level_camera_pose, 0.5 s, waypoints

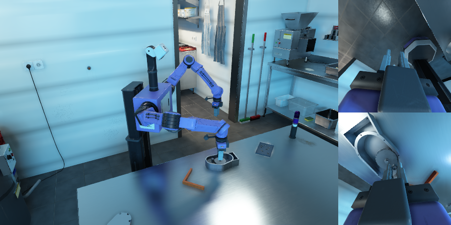R 268 868 1155, 0 100 0, -6 0 -100, 16. L 356 862 1740, 1 100 0, -52 1 -85, 25. Base. Camera 964, -2 43 90, 100 5 0
R567717539500600500494500400016 L589715685501600500448501415025 B500500500

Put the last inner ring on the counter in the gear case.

R569720544500600501495501400013
